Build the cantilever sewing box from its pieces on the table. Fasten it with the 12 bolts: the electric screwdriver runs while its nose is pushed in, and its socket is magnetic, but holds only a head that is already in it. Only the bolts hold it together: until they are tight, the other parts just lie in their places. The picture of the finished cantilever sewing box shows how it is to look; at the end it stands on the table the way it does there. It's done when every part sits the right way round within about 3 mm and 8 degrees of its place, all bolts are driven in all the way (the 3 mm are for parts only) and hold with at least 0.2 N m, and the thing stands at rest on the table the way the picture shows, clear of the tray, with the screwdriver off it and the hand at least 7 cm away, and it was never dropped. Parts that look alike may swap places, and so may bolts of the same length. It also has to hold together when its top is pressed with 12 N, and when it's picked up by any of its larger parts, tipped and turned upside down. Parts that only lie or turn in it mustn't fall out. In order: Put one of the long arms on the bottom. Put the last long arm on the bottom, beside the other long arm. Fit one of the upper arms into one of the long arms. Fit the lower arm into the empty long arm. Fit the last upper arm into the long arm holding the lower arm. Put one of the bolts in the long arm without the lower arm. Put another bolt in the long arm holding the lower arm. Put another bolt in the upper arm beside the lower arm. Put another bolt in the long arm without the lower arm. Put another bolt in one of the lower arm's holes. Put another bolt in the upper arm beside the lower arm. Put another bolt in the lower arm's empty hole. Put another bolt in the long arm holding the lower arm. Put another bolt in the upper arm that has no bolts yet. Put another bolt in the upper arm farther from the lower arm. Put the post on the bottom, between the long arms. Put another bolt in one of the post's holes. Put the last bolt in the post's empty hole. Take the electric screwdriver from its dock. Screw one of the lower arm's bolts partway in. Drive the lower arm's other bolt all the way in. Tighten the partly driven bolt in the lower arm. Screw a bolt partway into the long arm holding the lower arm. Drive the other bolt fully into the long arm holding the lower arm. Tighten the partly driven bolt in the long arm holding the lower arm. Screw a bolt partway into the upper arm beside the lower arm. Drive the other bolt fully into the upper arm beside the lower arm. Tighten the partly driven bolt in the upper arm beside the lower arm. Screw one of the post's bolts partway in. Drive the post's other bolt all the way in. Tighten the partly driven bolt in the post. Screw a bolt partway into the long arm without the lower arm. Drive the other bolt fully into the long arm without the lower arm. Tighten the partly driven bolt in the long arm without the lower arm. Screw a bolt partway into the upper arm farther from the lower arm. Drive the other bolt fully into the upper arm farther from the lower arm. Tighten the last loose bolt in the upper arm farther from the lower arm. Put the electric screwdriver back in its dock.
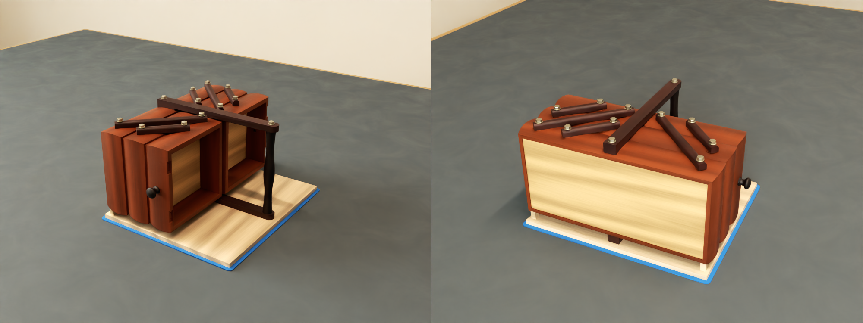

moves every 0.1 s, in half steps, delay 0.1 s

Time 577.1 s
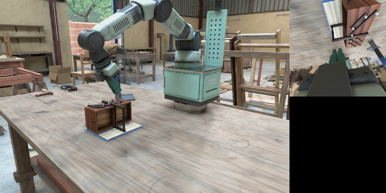C515 R473550462533586538427498568006e513468485

R503542495499502496500
R500534500
R499526502
R498516500
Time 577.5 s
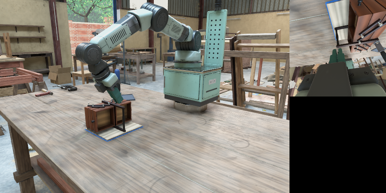C515 R474559460538584538428501570006e510476484

R500510500
R500504500
hold
hold
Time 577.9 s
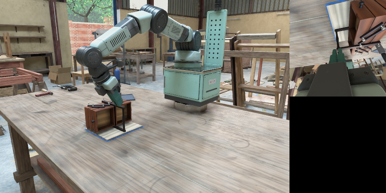C515 R474562460538584538428501570006e509477484

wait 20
R500502502
R503504503
R506504507
R506504509
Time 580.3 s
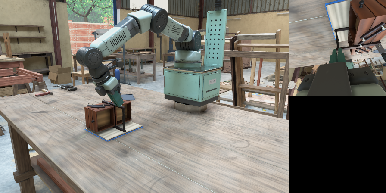C515 R475562461538585538428501570006e509477484

R506506509
R504508507
R503506503
R500504502
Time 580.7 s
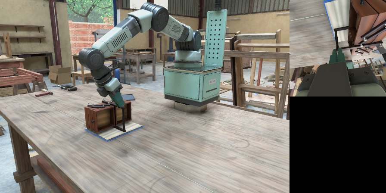C515 R476563462538585538428501570006e510475484

R500504500
R500504500
hold
R500502500
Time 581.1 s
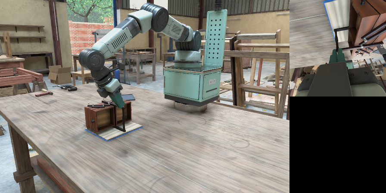C515 R476564462538585538428501570006e510476484

hold
R500502500
R500504500
hold
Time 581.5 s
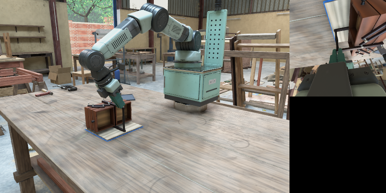C515 R476565462538585538428501570006e510476484

R500504500
R500504500
R500506500
hold
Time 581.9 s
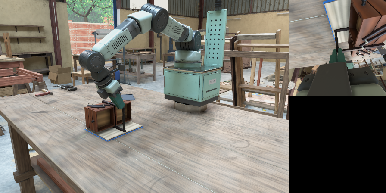C515 R476565462538585538428501570006e510476484

R500502500
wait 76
R500500500500500500506
hold
hold
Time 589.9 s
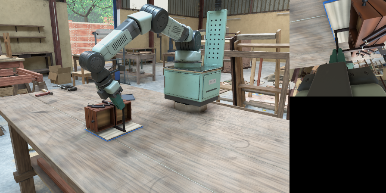C515 R476566462538585538428501570008e510477484

hold
R500498500
R500488500
R499474504500502502503
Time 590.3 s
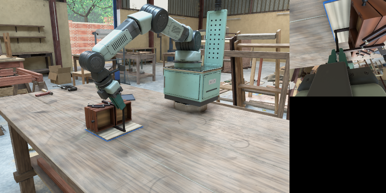C515 R476566462538585538428501570012e510477484

R498460517500512502500
R498454533499526502507
R496458552499540502500
R495466565499552502507e495434538
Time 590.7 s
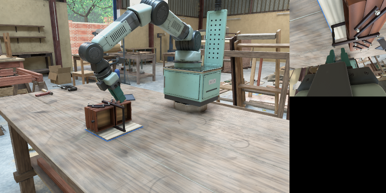C515 R475558467541585532438500578022e510469487

R493472574497556505500
R492472576498556507508
R489472581498556509500
R488474579498554509508
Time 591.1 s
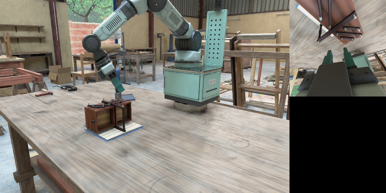C515 R474551483547588513473500596037e509455496

R488472585498556511500
R488470585501554512509
R484466594502554516500
R484466594504550516505e521450546
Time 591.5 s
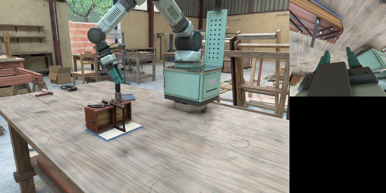C515 R471545500540591495514500599055e510442507

R483466599506548517500
R483468599508544517503
R480468604509542519500
R481468599511536518500
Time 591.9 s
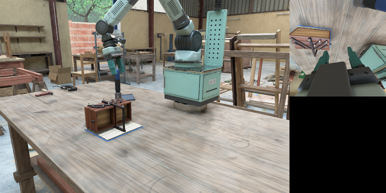C515 R467538522525596487547500588063e514432517

R482468595512532518500
R482470589512528516500
R485474582512522514500
R486476577512516514500
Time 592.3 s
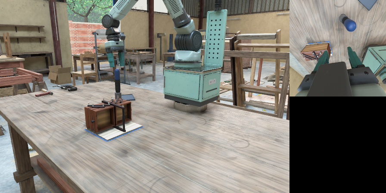C515 R463532541510599490566500575063e519426525

R489482564511512512500e510492506
R489486558511510510500
R491494547510508508500
R495504540508506506500
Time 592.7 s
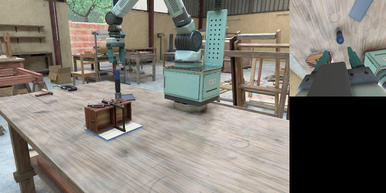C515 R461528555502600497572501569063e521423527

R497516523
R499522506
R500520500
R500514500
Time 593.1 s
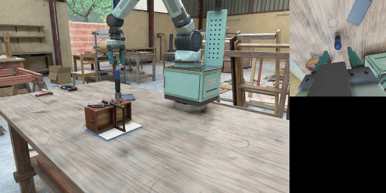C515 R460531559500600500573500568063e519424528

R498508500
hold
hold
hold
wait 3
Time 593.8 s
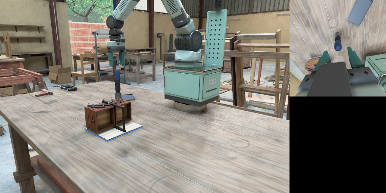C515 R460533559500600500573500568063e517425528

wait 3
R500500500500500500495
R502508500
R501520498500500500489
R501540498
R504556499500500500496
R502562500
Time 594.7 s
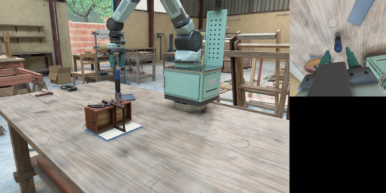C515 R460537559500600500573500568052e515427527

R500560500
R500552500
R500544500500500500497
R500534502
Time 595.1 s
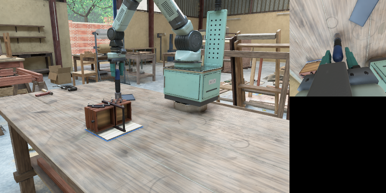C515 R460550559500600500573500568048e508432527

R500526500
R502518500
R500512500
R500506500
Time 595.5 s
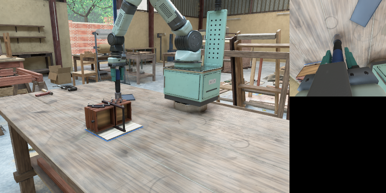C515 R461556559500600500573500568045e504435528

hold
R500500500500500500460
R500500500500500500460
R500500500500500500460
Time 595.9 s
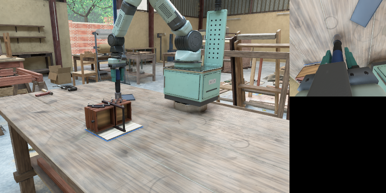C515 R461556559500600500573500568041e503435528

hold
hold
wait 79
R500494500
R500480500
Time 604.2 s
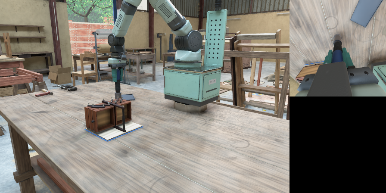C515 R461556559500600500573501568031e503435528

R500460500
R500432500
R501414494500496500500
R502404481500488500500e566458492
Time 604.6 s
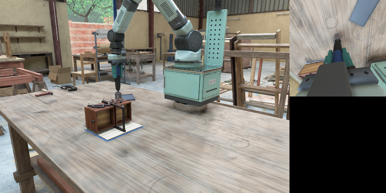C515 R461549559500600500573500568031e508431528

R504410464500476500500
R508424440500460502500
R510448423498448500500
R513466417500442500500
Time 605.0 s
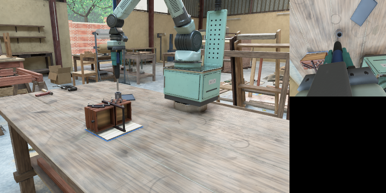C515 R462530551499600500561500580031e523423527

R514478414500440500500
R516482414500440500500
R515482416500442500500
R514480414500442500500
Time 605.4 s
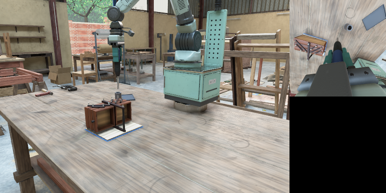C515 R465525534499600500522500598031e531419527

R515480416500442500500
R514480414500440500500
R513480419498444500500
R514482423498446499500
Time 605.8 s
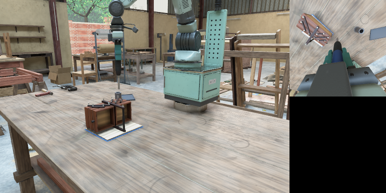C515 R468521516499600500479500598031e536418526

R513484427500450498500
R513488433500454500500
R509494442500460500500
R508500449500464500500
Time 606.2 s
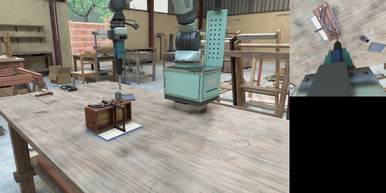C515 R471518500500600500445500584031e537418524

R507512459500472500500
R505528476498484500500
R502536489500492500500e490512478
R500532498
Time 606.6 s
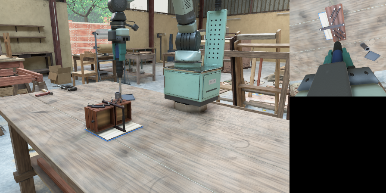C515 R472521492500600499429500571031e536420520

R500524500500500500500
R500516500
R500510500
hold
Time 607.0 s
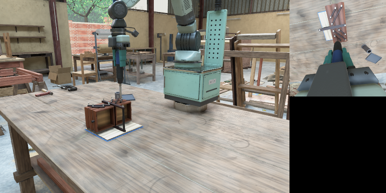C515 R472527491500600500428500570031e534422517

hold
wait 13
R502498501
R503500505
R503500503
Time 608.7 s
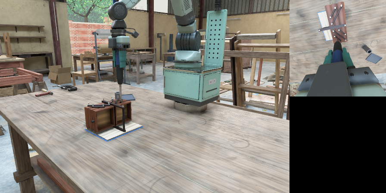C515 R472528492500600500429500570031e534422517

R502502501
hold
R500500500
R498500499
